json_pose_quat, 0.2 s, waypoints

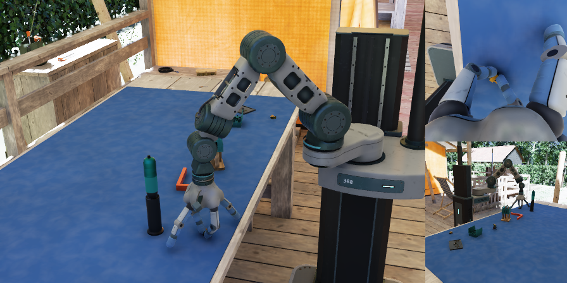R 387 -381 17, 0 0 -100, -57 -82 0, 5, tips 0 -11 156, 114 0 146, 0 13 156, -113 0 147. Base. Camera 1534 59 823, -86 -31 -40, -32 95 -3
{"arm": {"position": [0.387, -0.381, 0.017], "rotation": [0.000, 0.954, -0.298, 0.002], "gripper": 0.005, "thumb": [0.000, -0.011, 0.156], "index": [0.114, 0.000, 0.146], "middle": [0.000, 0.013, 0.156], "ring": [-0.113, 0.000, 0.147]}, "base": [0.000, 0.000, 0.000]}

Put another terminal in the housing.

{"arm": {"position": [0.386, -0.380, 0.021], "rotation": [0.000, 0.954, -0.299, 0.001], "gripper": 0.000, "thumb": [0.000, -0.005, 0.154], "index": [0.108, 0.000, 0.149], "middle": [0.000, 0.004, 0.152], "ring": [-0.106, 0.000, 0.152]}}
